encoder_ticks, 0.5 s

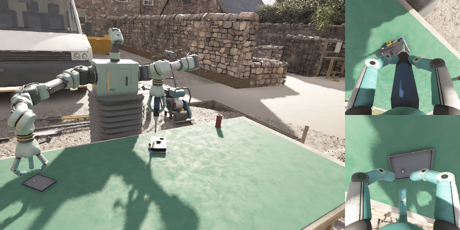R joints 77 56 -77 59 -132 107 148, 548 -521 51, 0 0 -100, 100 0 0, 36, tips 0 -26 133, 23 13 133, -22 13 132. L joints 112 32 -100 116 -103 101 -155, 418 115 208, -2 0 -100, -91 42 1, 25, tips 0 22 144, 17 -8 143, -19 -10 144. Torso joints 281. Base. Camera 1522 -455 650, -80 49 -35, 50 86 7
2927,2684,1174,2720,551,3267,3736,36,0,-26,133,23,13,133,-22,13,132,3326,2415,912,3362,878,3200,279,25,0,22,144,17,-8,143,-19,-10,144,281,0,0,2048

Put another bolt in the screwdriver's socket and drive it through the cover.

2926,2684,1174,2720,552,3267,3736,35,0,-26,133,22,13,132,-22,13,132,3307,2411,906,3369,862,3184,298,11,-1,-1,131,-15,6,119,16,11,113,281,0,0,2048
